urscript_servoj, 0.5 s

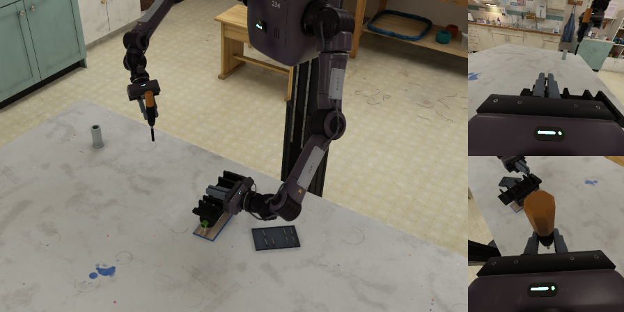R joints 50 69 -76 93 -38 26 37, 487 -220 239, 19 74 -65, 97 -25 0, 28. L joints 20 24 -14 36 -77 35 156, 503 161 151, 42 -91 -7, -91 -42 2, 6. Torso joints 889. Base. Camera 1302 1258 1332, -50 -62 -61, -78 62 1
servoj([0.8753, 1.2003, -1.3238, 1.6276, -0.6691, 0.4580, 0.6542]) # right
rq_move(191) # right
servoj([0.3551, 0.4245, -0.2393, 0.6337, -1.3381, 0.6114, 2.7263]) # left
rq_move(241) # left
set_torso([0.889])
set_base([0.000, 0.000, 0.0000])

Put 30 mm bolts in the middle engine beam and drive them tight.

servoj([0.8751, 1.2018, -1.3229, 1.6287, -0.6688, 0.4603, 0.6561]) # right
rq_move(254) # right
servoj([0.3516, 0.4242, -0.2401, 0.6334, -1.3378, 0.6127, 2.7227]) # left
rq_move(247) # left
set_base([0.000, 0.000, 0.0003])
